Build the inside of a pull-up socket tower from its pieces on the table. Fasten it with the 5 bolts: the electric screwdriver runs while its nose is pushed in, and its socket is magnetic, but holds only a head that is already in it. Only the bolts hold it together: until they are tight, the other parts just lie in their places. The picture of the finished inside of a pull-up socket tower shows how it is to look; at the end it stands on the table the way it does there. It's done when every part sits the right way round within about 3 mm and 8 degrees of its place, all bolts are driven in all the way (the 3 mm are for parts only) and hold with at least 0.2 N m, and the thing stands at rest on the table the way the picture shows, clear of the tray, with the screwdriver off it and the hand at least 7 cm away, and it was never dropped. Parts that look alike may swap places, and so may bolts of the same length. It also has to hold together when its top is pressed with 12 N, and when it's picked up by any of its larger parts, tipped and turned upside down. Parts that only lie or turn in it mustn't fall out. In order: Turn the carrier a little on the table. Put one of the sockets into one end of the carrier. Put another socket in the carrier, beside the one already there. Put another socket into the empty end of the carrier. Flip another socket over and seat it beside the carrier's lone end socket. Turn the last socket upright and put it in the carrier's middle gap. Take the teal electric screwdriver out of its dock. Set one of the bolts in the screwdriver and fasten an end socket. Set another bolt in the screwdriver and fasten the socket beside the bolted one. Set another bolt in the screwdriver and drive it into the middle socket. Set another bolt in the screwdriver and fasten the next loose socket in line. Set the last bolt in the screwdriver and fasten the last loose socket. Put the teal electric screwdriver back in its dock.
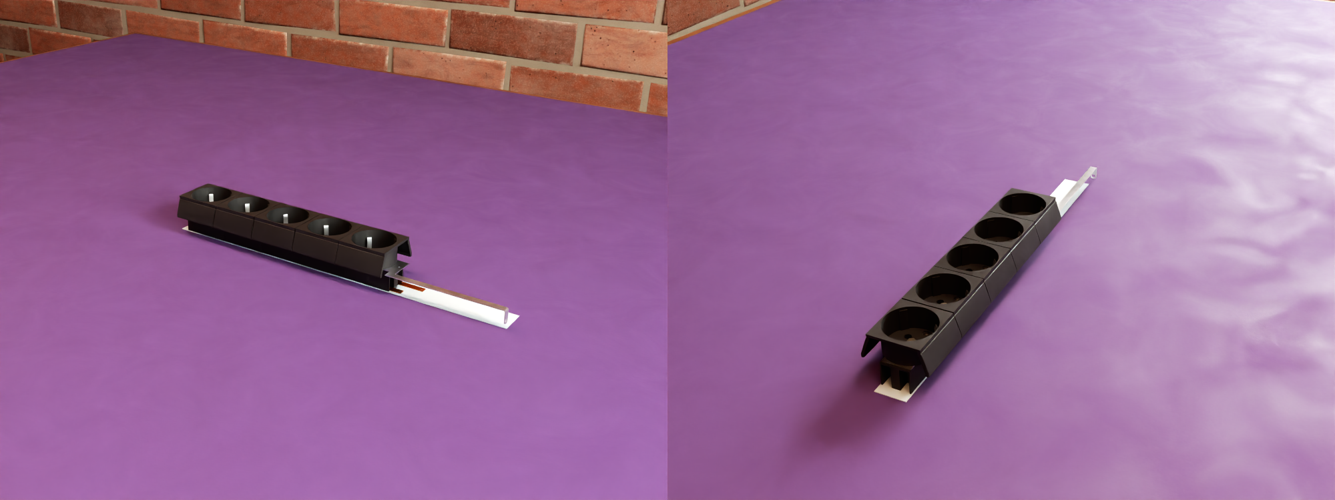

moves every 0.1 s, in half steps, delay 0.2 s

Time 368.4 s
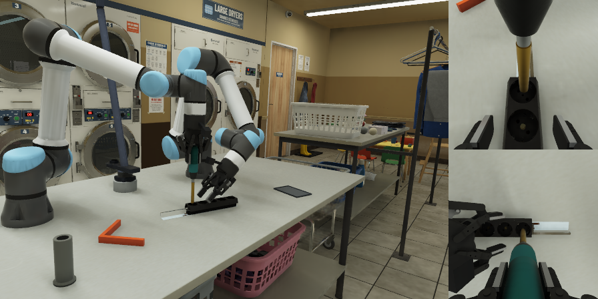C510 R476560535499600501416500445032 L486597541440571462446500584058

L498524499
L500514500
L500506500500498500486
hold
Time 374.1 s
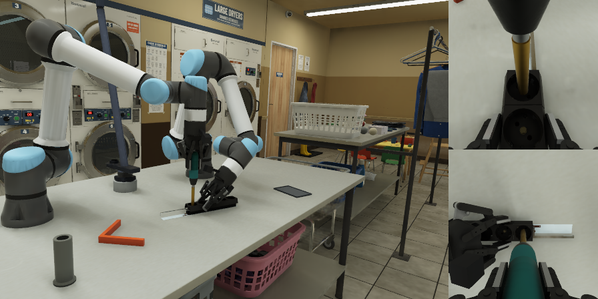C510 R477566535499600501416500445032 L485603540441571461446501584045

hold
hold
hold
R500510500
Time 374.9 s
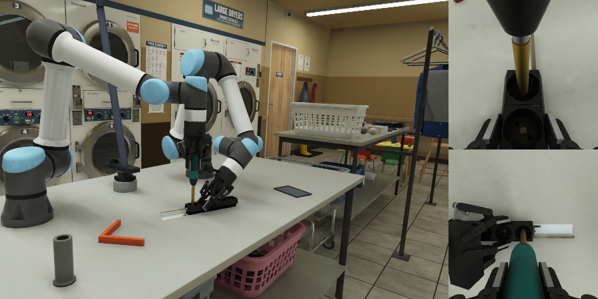C510 R477566535499600501416500445032 L485603540441571461446501584045

hold
R498510499
hold
hold
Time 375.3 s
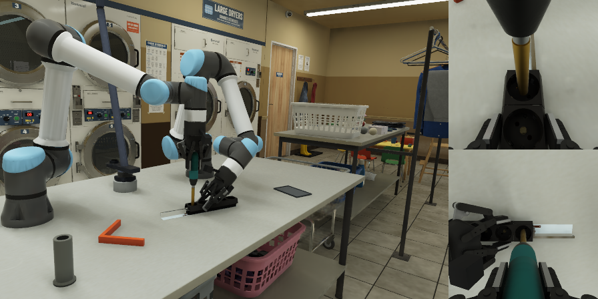C510 R477566535499600501416500445032 L485603540441571461446501584045

hold
hold
R500510500
hold
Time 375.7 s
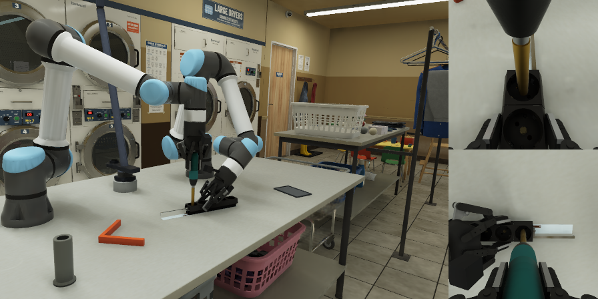C510 R477566535499600501416500445032 L485603540441571461446501584045

hold
hold
R498510499
hold
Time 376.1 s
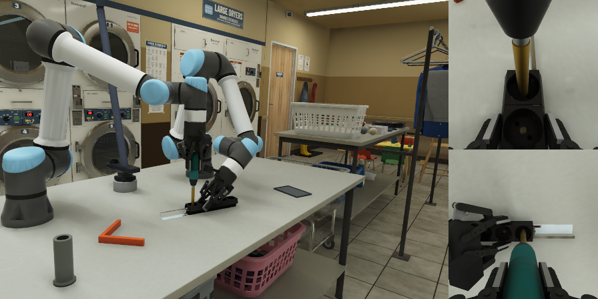C510 R477566535499600501416500445032 L485603540441571461446501584045

hold
hold
hold
hold
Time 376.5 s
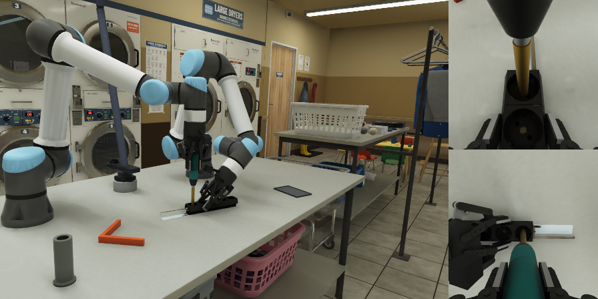C510 R477566535500600501417500445032 L485603540441571461446501584045

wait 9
R500508500
R498504499
R498494499
R498482499
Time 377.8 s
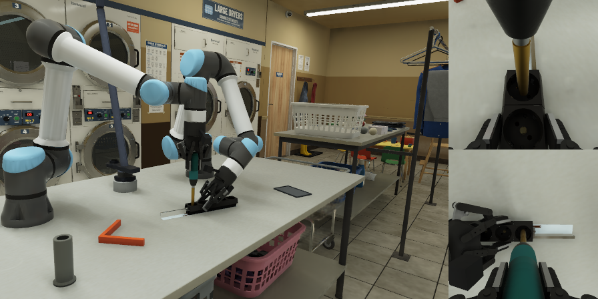C510 R477566535499600501416500445032 L485603540441571461446501584045

R500464500
R500440500
R500440500
R500452500
